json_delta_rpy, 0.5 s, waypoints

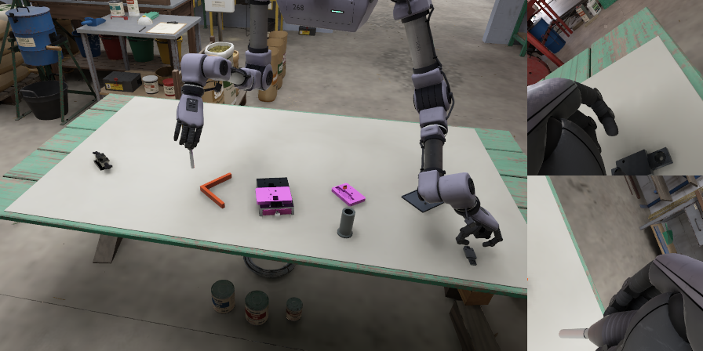R 419 -269 233, 8 -31 -95, 77 62 -14, 25, tips 15 26 124, 22 67 126, 5 66 125, -12 59 122, -31 61 109. L 283 589 42, 0 -1 -100, 47 -88 0, 22, tips 15 -21 108, 23 -72 109, 5 -43 74, -11 -40 66, -27 -38 59. Base. Camera 1248 368 827, -74 -34 -58, -43 90 1

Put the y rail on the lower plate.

{"right": {"position": {"x": 0.3, "y": -0.2, "z": 1.1}, "grip": 0.11, "thumb": {"thumb_x": 5.6, "thumb_y": 39.0, "thumb_z": -17.0}, "index": {"index_x": -2.0, "index_y": -24.3, "index_z": -9.2}, "middle": {"middle_x": -1.0, "middle_y": -13.0, "middle_z": -6.0}, "ring": {"ring_x": -0.2, "ring_y": 0.0, "ring_z": 0.0}, "little": {"little_x": -0.6, "little_y": 0.8, "little_z": 0.0}}, "left": {"position": {"x": 0.3, "y": 0.7, "z": -45.6}, "rotation": {"roll": 0.1, "pitch": -0.5, "yaw": -0.5}, "thumb": {"thumb_x": -0.1, "thumb_y": 0.2, "thumb_z": 0.0}, "index": {"index_x": 0.1, "index_y": 0.0, "index_z": 0.0}, "middle": {"middle_x": 0.0, "middle_y": 0.0, "middle_z": 0.1}, "ring": {"ring_x": -0.2, "ring_y": 0.2, "ring_z": -0.2}, "little": {"little_x": -0.1, "little_y": 0.0, "little_z": 0.1}}}
